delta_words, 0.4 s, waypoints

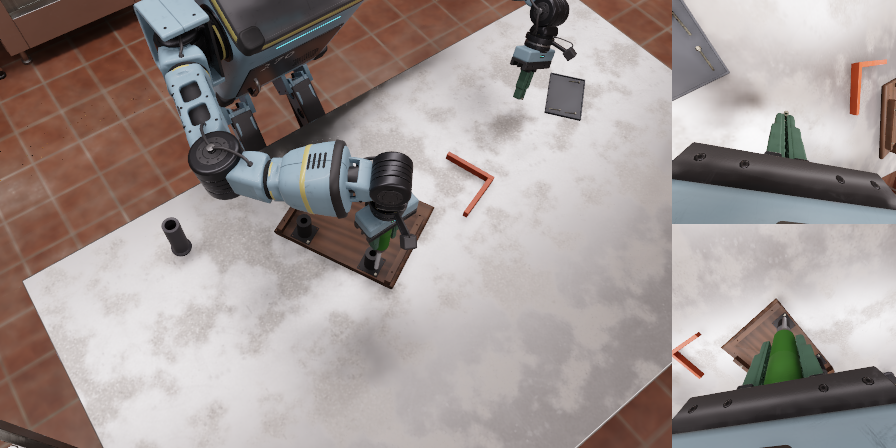R 100 998 520, 1 100 0, -81 1 -58, 33. L 488 1136 1016, -17 86 -48, -78 -41 -47, 2. Base. Camera 1961, 1 88 48, 100 -1 0

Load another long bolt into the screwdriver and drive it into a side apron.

R right 5 up 43 away 29 tipaway 0 close 33 L left 87 up 9 near 60 tipnear 19 cw 20 tipleft 2 close 2 B500500500
